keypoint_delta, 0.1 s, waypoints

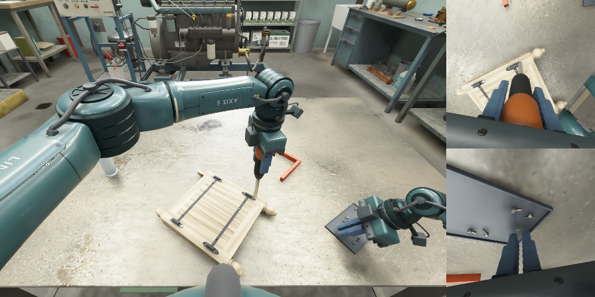R 340 555 283, -48 87 15, -29 1 -96, 7. L 99 383 382, 1 100 0, 26 0 -97, 37. Base. Head 0 41. Camera 578, 0 66 75, 100 0 0

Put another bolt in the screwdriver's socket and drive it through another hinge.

R500505500499500496501500504 L499499500499500509504500490 E503500
